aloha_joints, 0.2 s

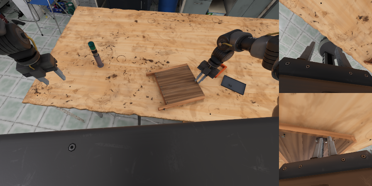R joints 74 41 -111 55 -65 28 -24, 505 -416 48, -24 30 -93, -77 -64 -1, 13. L joints 105 55 -106 127 -83 5 -4, 419 350 274, 0 0 -100, 26 -96 0, 60. Torso joints 807. Base. Camera 112 -4 721, 44 -3 -90, -6 -100 0
[1.837, 0.960, -1.843, 2.210, -1.442, 0.088, -0.070, 0.54, 1.297, 0.711, -1.942, 0.966, -1.141, 0.484, -0.412, 0.12, 0.807, 0.000, 0.000, 0.000]

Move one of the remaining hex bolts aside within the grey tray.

[1.837, 0.960, -1.843, 2.211, -1.442, 0.088, -0.070, 0.54, 1.311, 0.731, -1.933, 1.004, -1.147, 0.463, -0.402, 0.12, 0.807, 0.000, 0.000, 0.000]
